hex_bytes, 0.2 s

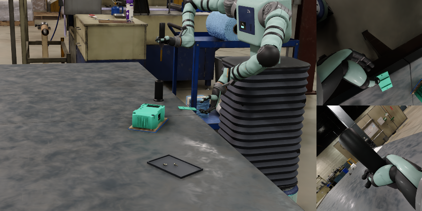R 6 340 2484, -50 -3 -87, -87 3 50, 0, tips 12 50 97, 19 38 102, 3 26 98. L 213 560 1985, -82 11 -56, -9 -99 -6, 27, tips 13 -20 104, 20 -59 105, 5 -59 105. Base. Camera 566, 1 27 96, 100 -3 0

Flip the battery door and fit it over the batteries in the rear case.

800800800800800800FFF8008008008008008007FD7FA7F18027FA803800800800AB7800800800800800800800800800800800800
